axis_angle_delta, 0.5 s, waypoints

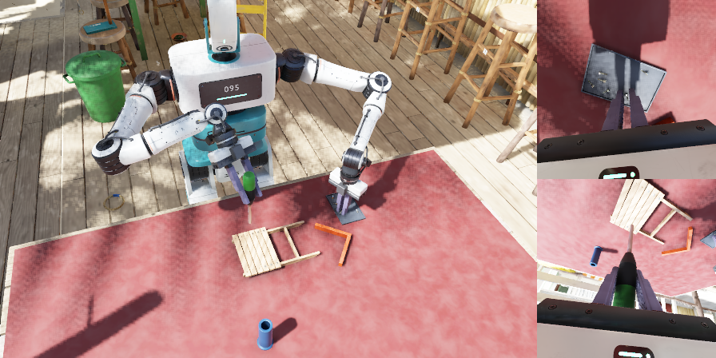R 464 -31 289, 60 22 -77, -34 94 0, 35. L 396 336 15, 0 0 -100, 88 48 0, 12. Base. Camera 1231 -249 1186, -66 23 -72, 32 95 1

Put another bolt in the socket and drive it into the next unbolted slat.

right position: 0.0 0.0 0.1; gripper: 0.0
left position: 0.0 -0.1 0.4; rotation: -0.09 0.06 0.99 1.5; gripper: 0.6
base: 0.0 0.0 0.0
